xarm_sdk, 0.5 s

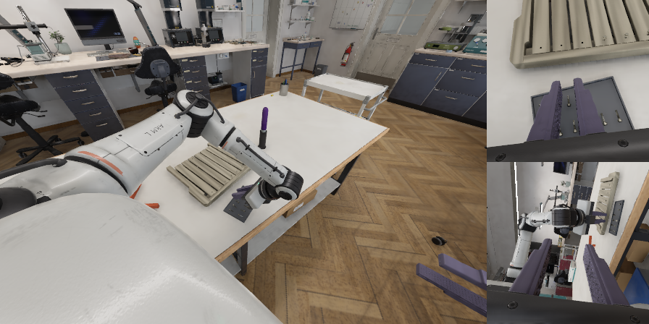R 433 -177 979, 0 100 0, 0 0 -100, 46. L 425 309 817, -1 70 -71, 100 1 0, 18. Base. Head 38 42. Camera 136 52 1333, 58 46 -67, 62 -78 0
right.set_servo_cartesian([432.9, -176.8, 979.3, -90.1, -0.3, 0.1])
right.set_gripper_position(306)
left.set_servo_cartesian([424.7, 308.7, 816.6, -179.9, -44.5, 90.4])
left.set_gripper_position(120)
base.move(0.0, 0.0, 0.0)
head.move(38.4, 42.2)

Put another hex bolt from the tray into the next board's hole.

right.set_servo_cartesian([432.8, -176.7, 979.6, -90.1, -0.3, 0.1])
left.set_servo_cartesian([419.6, 300.8, 800.3, -179.9, -49.8, 91.0])
head.move(38.5, 42.2)
